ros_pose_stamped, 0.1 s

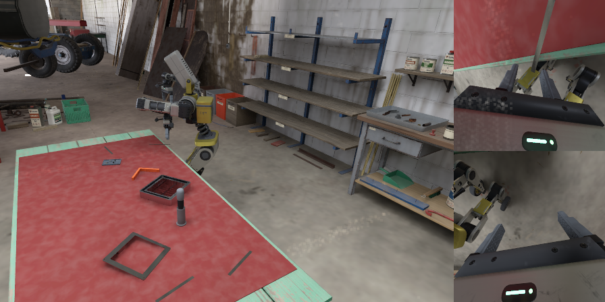R 300 -340 239, 0 0 -100, 71 -71 0, 110. L 219 45 52, -7 54 -84, 8 -84 -54, 46. Base. Camera -336 2150 894, 4 -91 -40, -100 -6 3
right_pose: {position: {x: 0.3002, y: -0.3398, z: 0.2394}, orientation: {x: -0.924, y: -0.384, z: 0.000, w: 0.000}}
right_gripper: {position: 0.1100}
left_pose: {position: {x: 0.2187, y: 0.0446, z: 0.0519}, orientation: {x: -0.958, y: -0.049, z: 0.020, w: 0.282}}
left_gripper: {position: 0.0456}
base: {forward: 0.0000, left: 0.0000, turn_left: 0.000}

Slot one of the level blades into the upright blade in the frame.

right_pose: {position: {x: 0.3004, y: -0.3397, z: 0.2393}, orientation: {x: -0.924, y: -0.384, z: 0.000, w: 0.001}}
left_pose: {position: {x: 0.2053, y: 0.0422, z: 0.0338}, orientation: {x: -0.957, y: -0.059, z: 0.018, w: 0.285}}
base: {forward: -0.0001, left: -0.0001, turn_left: 0.000}
